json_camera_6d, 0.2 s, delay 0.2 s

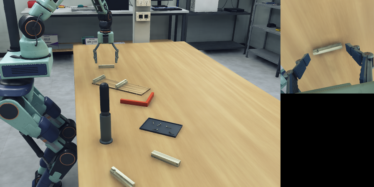R -216 -205 1789, -2 92 40, 99 -3 12, 114. Base. Camera 1330, 2 -92 -40
{"arm": {"position": [-0.216, -0.205, 1.789], "rotation": [-0.125, -0.395, 0.910, 0.992, -0.031, 0.123], "gripper": 0.114}, "base": [0.000, 0.000, 0.000]}

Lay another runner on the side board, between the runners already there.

{"arm": {"position": [-0.217, -0.188, 1.798], "rotation": [-0.125, -0.395, 0.910, 0.992, -0.031, 0.123], "gripper": 0.114}, "base": [0.000, 0.000, 0.000]}
